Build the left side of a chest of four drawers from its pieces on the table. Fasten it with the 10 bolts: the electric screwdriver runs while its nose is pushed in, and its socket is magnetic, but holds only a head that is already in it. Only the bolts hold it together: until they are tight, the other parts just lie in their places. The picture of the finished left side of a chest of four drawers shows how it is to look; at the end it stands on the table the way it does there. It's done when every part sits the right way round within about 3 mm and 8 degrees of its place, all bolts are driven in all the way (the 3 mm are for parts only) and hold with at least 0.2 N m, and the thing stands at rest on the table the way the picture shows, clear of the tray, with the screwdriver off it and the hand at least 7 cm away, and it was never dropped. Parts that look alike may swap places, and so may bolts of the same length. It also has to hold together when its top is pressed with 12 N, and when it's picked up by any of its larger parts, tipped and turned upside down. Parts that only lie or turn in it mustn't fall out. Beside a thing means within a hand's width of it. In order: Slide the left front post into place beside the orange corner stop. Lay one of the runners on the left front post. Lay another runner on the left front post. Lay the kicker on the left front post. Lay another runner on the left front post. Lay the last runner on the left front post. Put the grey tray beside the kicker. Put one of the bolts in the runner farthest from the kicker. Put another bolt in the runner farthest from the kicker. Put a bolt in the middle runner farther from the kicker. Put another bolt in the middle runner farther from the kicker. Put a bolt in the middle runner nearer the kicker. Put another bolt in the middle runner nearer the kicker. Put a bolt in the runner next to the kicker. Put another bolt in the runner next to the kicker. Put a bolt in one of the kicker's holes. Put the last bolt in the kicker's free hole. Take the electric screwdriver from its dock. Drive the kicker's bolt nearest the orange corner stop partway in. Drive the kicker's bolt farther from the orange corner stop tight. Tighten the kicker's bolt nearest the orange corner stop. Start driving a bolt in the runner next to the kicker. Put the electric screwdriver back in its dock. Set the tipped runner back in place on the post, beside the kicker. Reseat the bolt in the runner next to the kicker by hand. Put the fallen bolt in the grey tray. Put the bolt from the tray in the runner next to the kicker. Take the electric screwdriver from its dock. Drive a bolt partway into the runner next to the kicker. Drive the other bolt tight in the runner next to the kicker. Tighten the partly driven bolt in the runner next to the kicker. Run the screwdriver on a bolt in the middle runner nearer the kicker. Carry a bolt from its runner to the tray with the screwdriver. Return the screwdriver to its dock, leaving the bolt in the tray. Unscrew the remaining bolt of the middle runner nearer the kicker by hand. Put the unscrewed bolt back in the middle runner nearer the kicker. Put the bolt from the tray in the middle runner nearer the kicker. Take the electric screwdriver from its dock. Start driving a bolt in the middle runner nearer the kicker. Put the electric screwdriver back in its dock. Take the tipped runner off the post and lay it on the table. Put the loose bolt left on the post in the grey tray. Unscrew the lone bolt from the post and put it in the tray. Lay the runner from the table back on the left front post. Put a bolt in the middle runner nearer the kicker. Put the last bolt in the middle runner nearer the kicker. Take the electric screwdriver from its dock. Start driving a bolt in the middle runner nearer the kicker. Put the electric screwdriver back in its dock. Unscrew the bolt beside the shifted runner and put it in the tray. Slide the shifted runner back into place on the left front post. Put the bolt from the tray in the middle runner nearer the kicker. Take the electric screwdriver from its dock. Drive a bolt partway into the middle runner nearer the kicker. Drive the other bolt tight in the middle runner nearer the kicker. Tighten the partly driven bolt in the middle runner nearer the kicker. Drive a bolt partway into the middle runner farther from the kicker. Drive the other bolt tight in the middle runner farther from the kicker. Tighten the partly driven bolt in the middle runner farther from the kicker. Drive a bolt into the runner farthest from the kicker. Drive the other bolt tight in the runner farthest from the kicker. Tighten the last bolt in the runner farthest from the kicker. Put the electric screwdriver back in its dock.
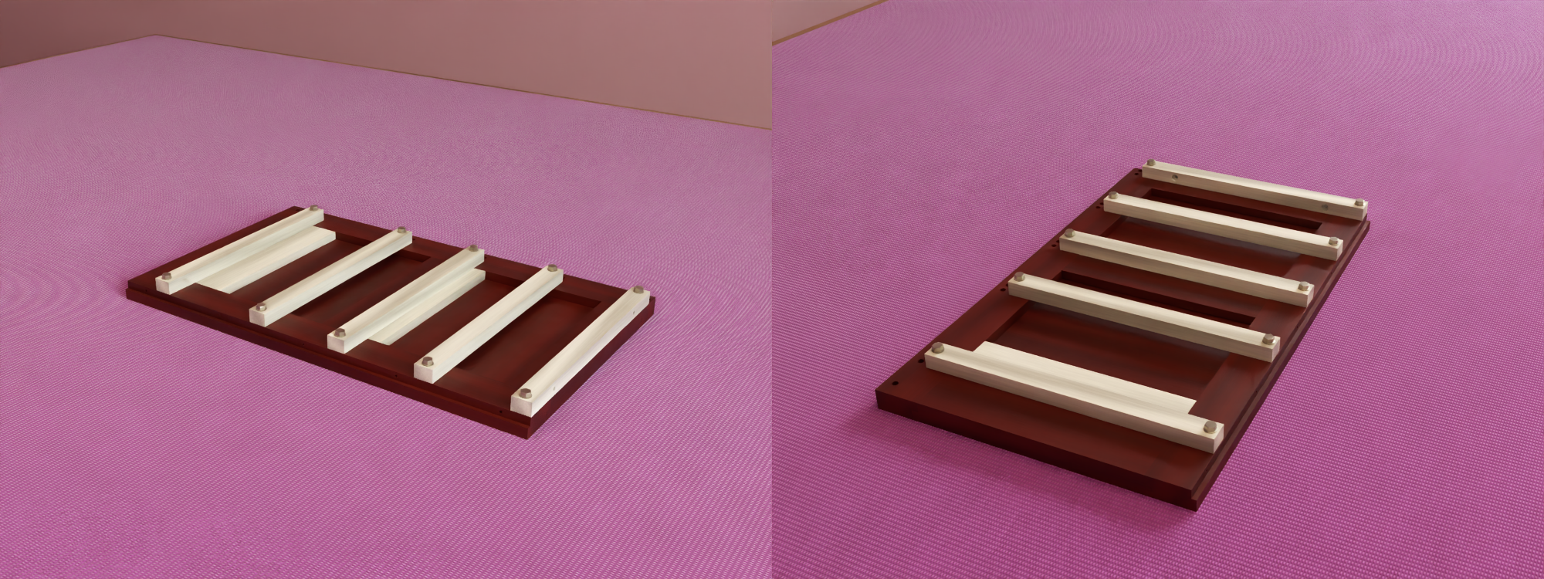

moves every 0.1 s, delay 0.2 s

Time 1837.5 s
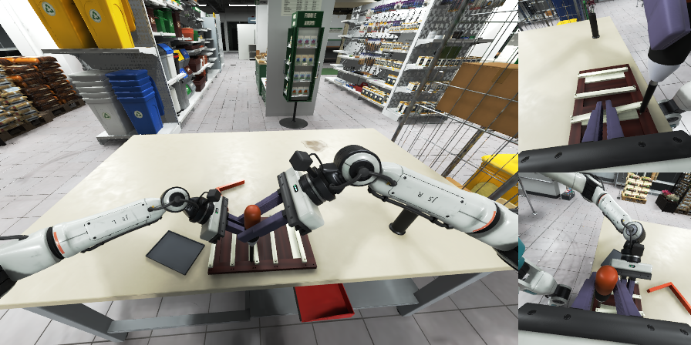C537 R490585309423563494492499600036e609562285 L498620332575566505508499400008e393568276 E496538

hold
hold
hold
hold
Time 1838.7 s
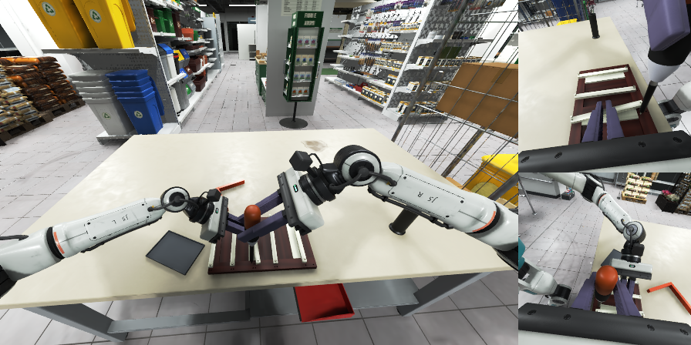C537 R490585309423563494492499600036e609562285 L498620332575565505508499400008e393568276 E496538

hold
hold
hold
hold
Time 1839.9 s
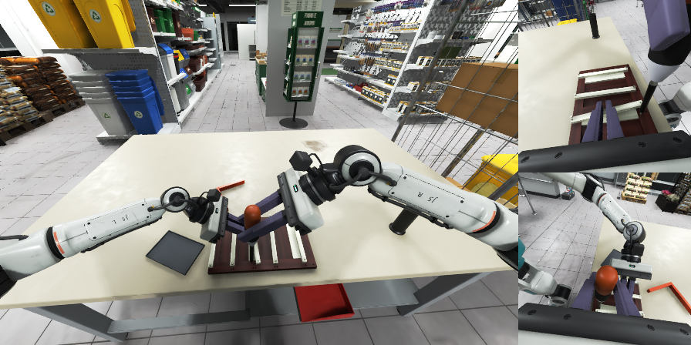C537 R490585309423563494492499600036e609562285 L498620332575565505508499400008e393568276 E496538

hold
hold
hold
hold
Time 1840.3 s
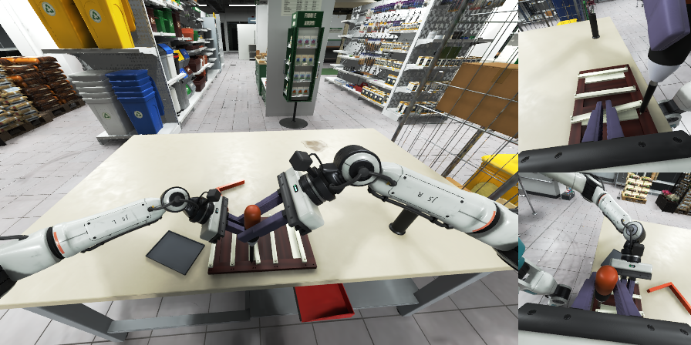C537 R490585309423563494492499600036e609562285 L498620332575565505508499400008e393568276 E496538

hold
hold
hold
hold
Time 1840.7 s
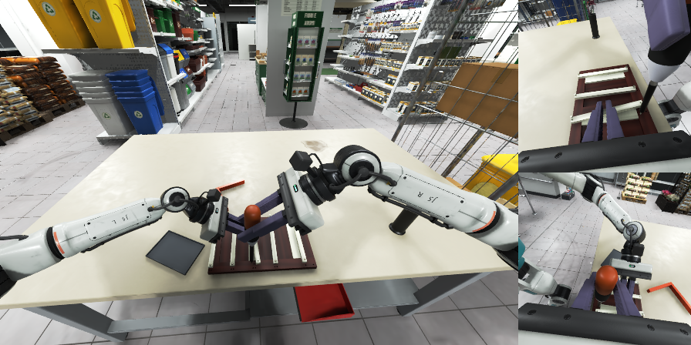C537 R490585309423563494492499600036e609562285 L498620332575565505508499400008e393568276 E496538

hold
hold
hold
hold
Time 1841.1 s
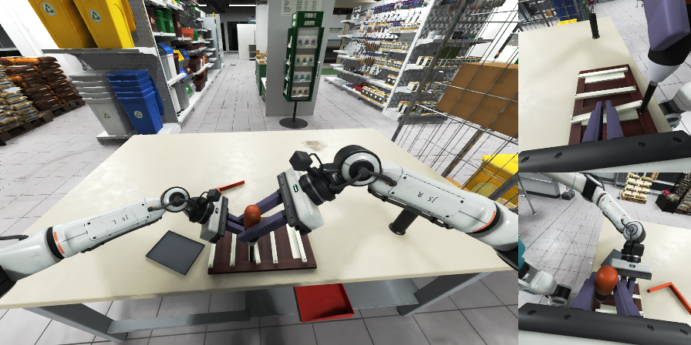C537 R490585309423563494492499600036e609562285 L498620332575565505508499400008e393568276 E496538

hold
hold
hold
hold
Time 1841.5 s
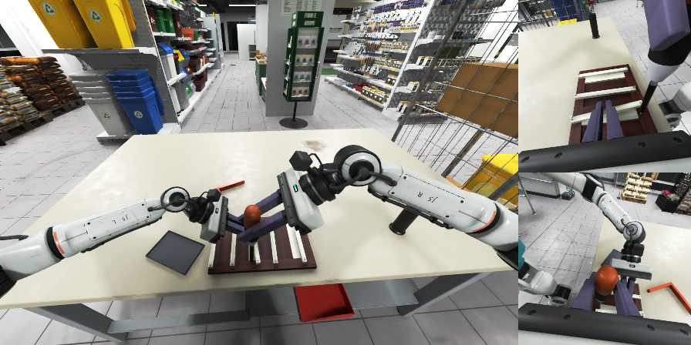C537 R490585309423563494492499600036e609562285 L498620332575565505508499400008e393568276 E496538

hold
hold
hold
hold
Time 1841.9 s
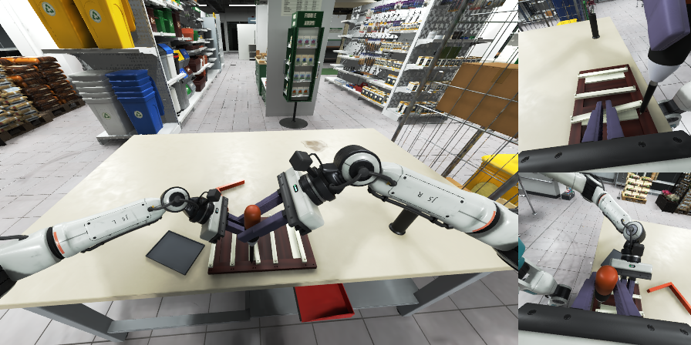C537 R490585309423563494492499600036e609562285 L498620332575565505508499400008e393568276 E496538

hold
hold
hold
hold
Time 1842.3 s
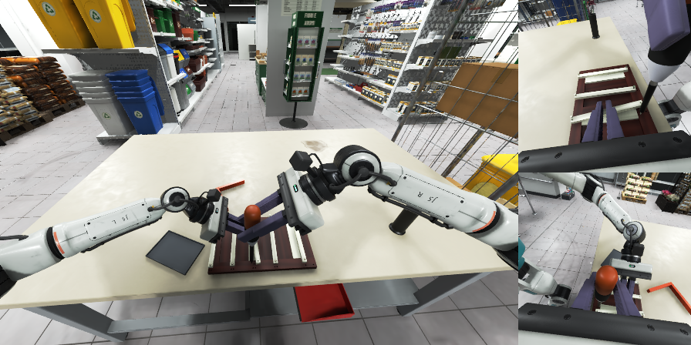C537 R490585309423563494492499600036e609562285 L498620332575565505508499400008e393568276 E496538

hold
hold
hold
hold
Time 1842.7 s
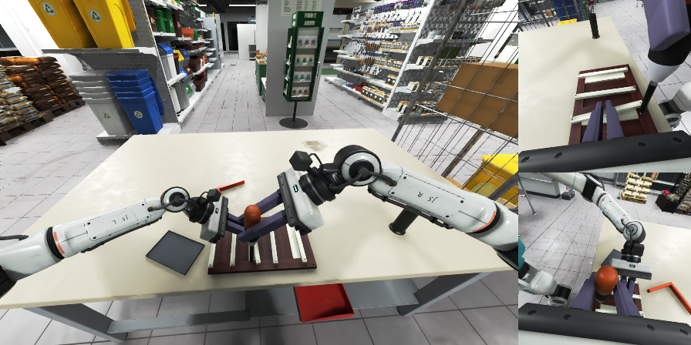C537 R490585309423563494492499600036e609562285 L498620332575565505508499400008e393568276 E496538

hold
hold
hold
hold
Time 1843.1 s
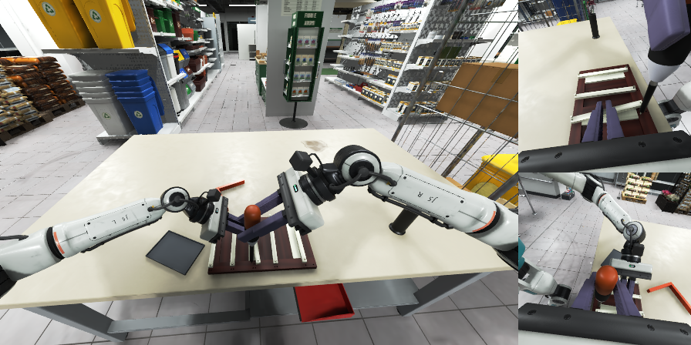C537 R490585309423563494492499600036e609562285 L498620332575565505508499400008e393568276 E496538

hold
hold
hold
hold
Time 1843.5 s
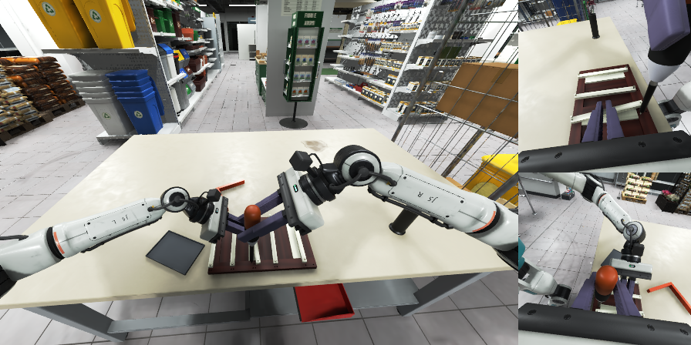C537 R490585309423563494492499600036e609562285 L498620332575565505508499400008e393568276 E496538

hold
hold
hold
hold
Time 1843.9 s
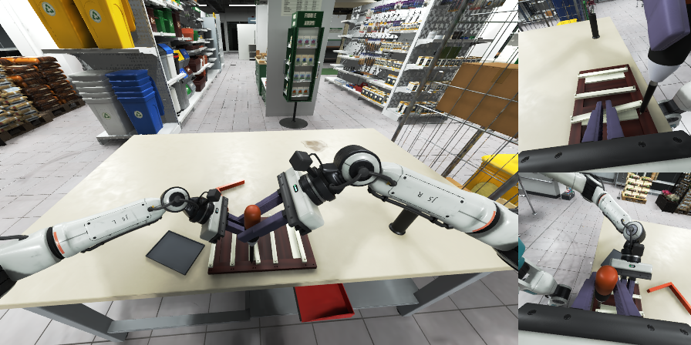C537 R490585309423563494492499600036e609562285 L498620332575565505508499400008e393568276 E496538

hold
hold
hold
hold
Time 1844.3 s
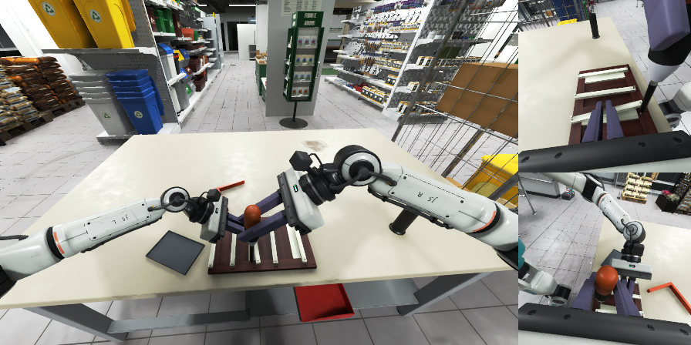C537 R490585309423563494492499600036e609562285 L498620332575565505508499400008e393568276 E496538

hold
hold
hold
hold
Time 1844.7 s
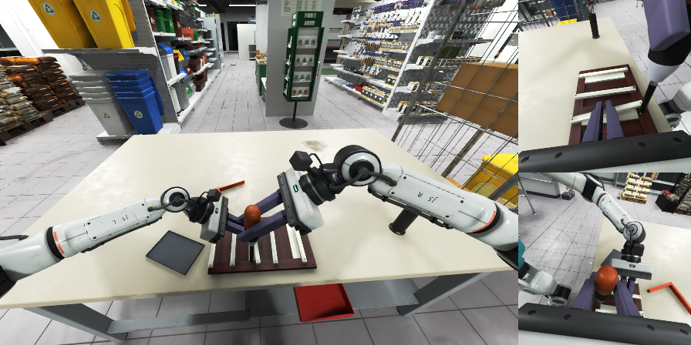C537 R490585309423563494492499600036e609562285 L498620332575565505508499400008e393568276 E496538

hold
hold
hold
hold
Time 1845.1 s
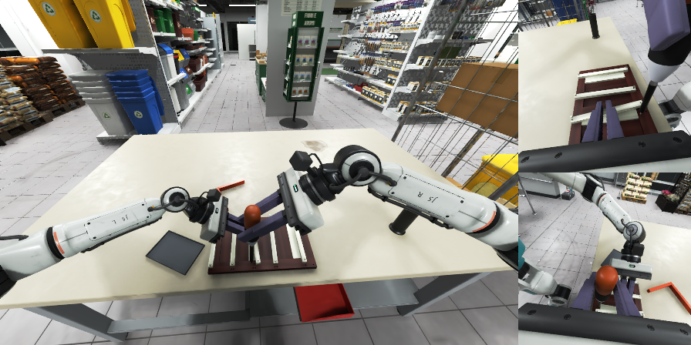C537 R490585309423563494492499600036e609562285 L498620332575565505508499400008e393568276 E496538

hold
hold
hold
hold
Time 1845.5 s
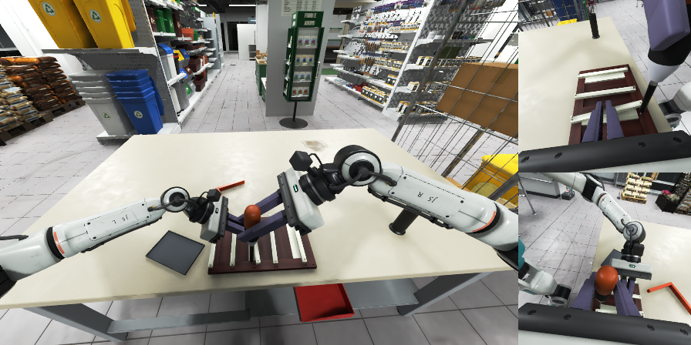C537 R490585309423563494492499600036e609562285 L498620332575565505508499400008e393568276 E496538

hold
hold
hold
hold
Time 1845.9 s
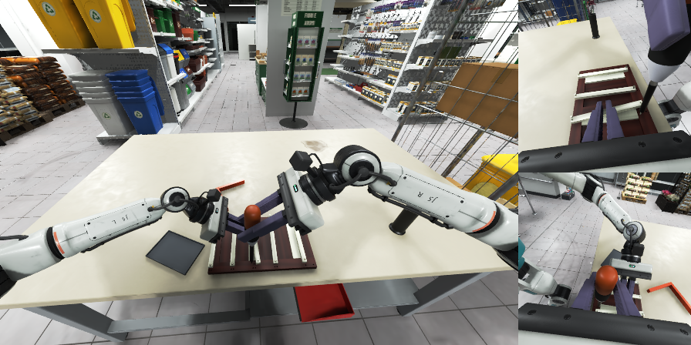C537 R490585309423563494492499600036e609562285 L498620332575565505508499400008e393568276 E496538

hold
hold
hold
hold
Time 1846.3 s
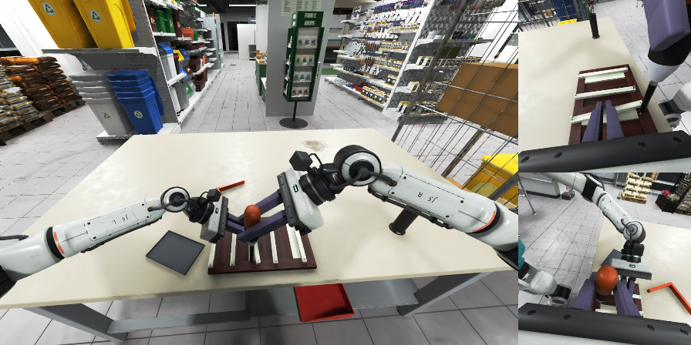C537 R490585309423563494492499600036e609562285 L498620332575565505508499400008e393568276 E496538

hold
hold
hold
hold
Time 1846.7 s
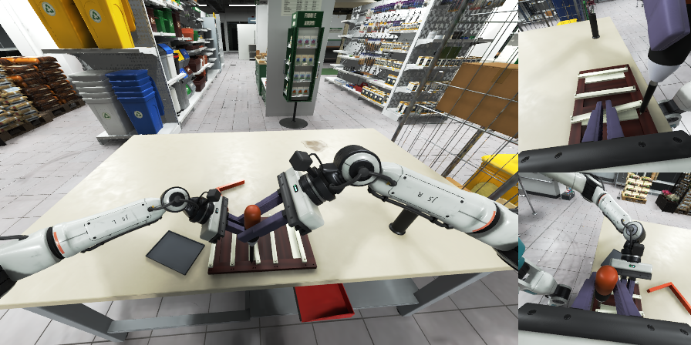C537 R490585309423563494492499600036e609562285 L498620332575565505508499400008e393568276 E496538

hold
hold
hold
hold
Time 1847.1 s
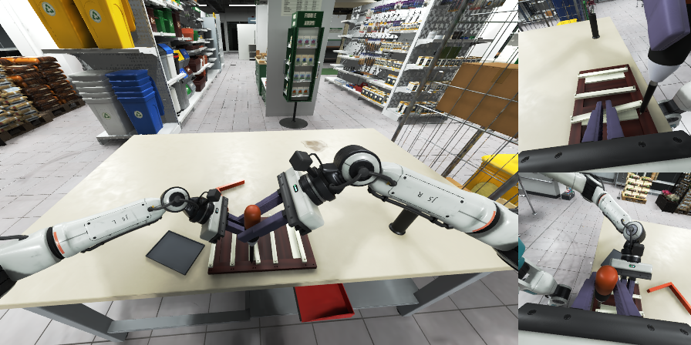C537 R490585309423563494492499600036e609562285 L498620332575565505508499400008e393568276 E496538

hold
hold
hold
R500502500
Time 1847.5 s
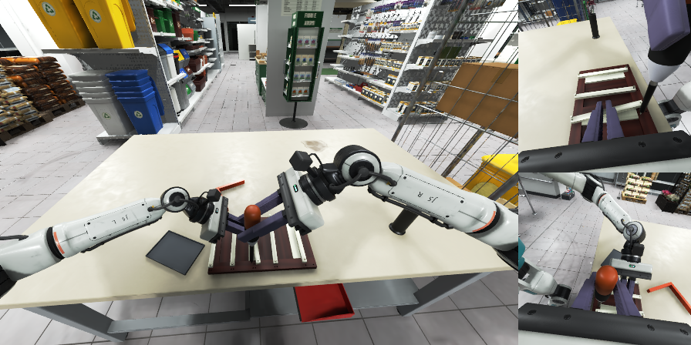C537 R490585309423563494492499600036e609562285 L498620332575565505508499400008e393568276 E496538

R500501500 L499503500
R500500500 L499502500
R499499500 L499501500
R499497500 L499500499
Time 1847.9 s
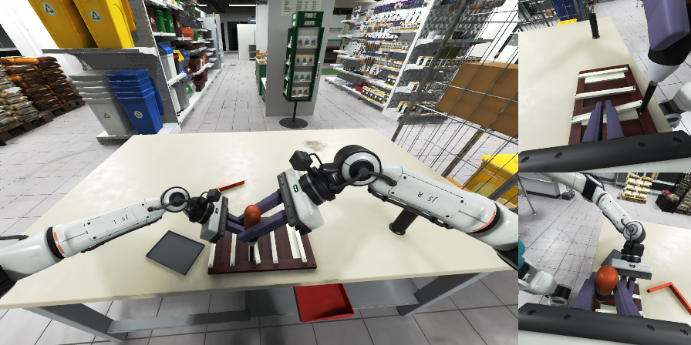C537 R490585309423563494492500600036e609562286 L498620332575565505508499400008e393568276 E496538

R499495500 L499499499
R499492500 L499498500
R499491500 L500496500
R499490500 L500495500
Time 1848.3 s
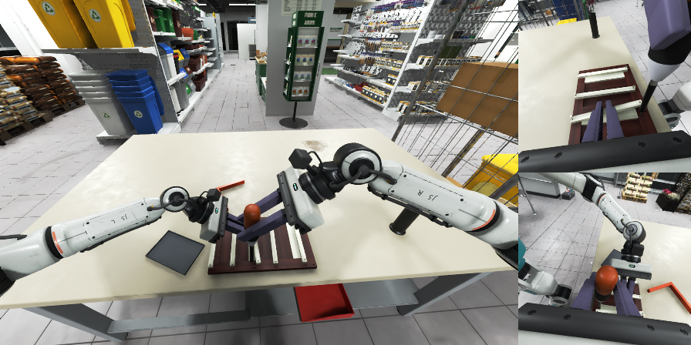C537 R490584309423563494492500600036e608561286 L498620331575566505508499400008e393567276 E496538

R500489499 L499495500
R501488499 L498495500
R501487500 L497495499
R502486500 L496495499
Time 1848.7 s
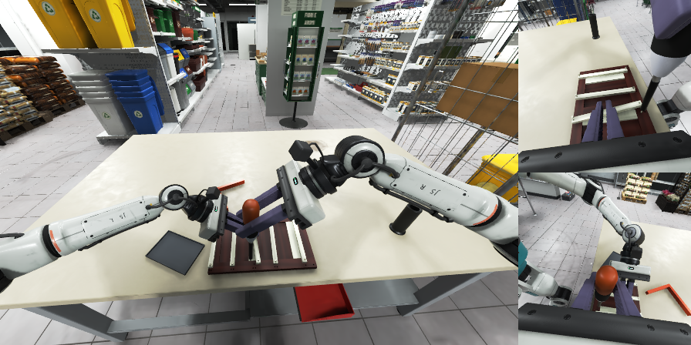C537 R490581309423563494492500600036e608560287 L498618331575566505508499400008e393566276 E496538

R503486500 L494494500
R505486500 L493493500
R507486501 L493492499
R508488501 L494492499
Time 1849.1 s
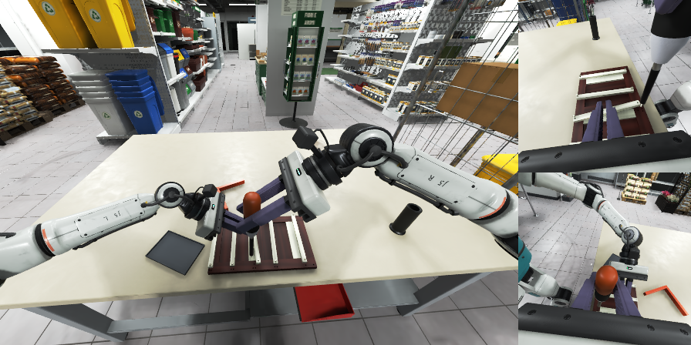C537 R490575309423563494492500600036e608557288 L496616331575566505508499400008e391565275 E496538

R509491500 L493492500
R507494500 L494494500
hold
R501499500
